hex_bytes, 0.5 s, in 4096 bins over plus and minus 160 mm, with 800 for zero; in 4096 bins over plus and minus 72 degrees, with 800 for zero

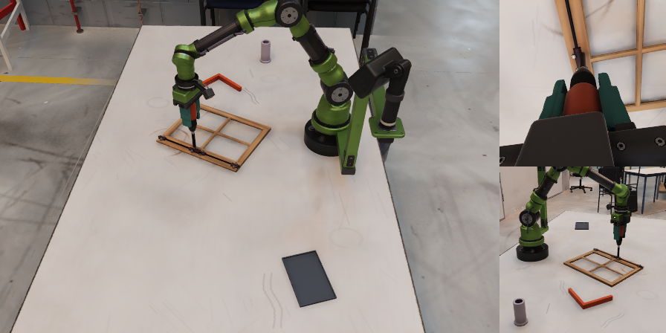R -188 906 1165, 0 100 0, 48 0 88, 37. Camera 1043, 0 69 72, 100 1 0

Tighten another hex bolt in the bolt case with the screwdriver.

805808834800800800FFF
